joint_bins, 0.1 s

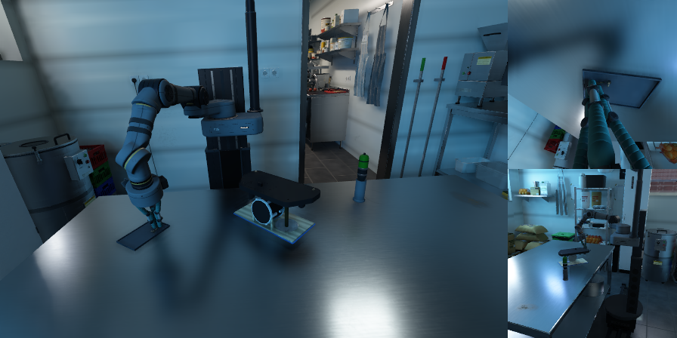R joints 42 -29 74 67 -27 65 -128, 535 -229 20, -30 -6 -95, 92 22 -31, 6. Torso joints 796. Base. Camera 1293 115 512, -93 2 -37, 4 100 -5

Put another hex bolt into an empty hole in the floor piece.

129 125 123 134 128 127 128 8 128 128 128 128
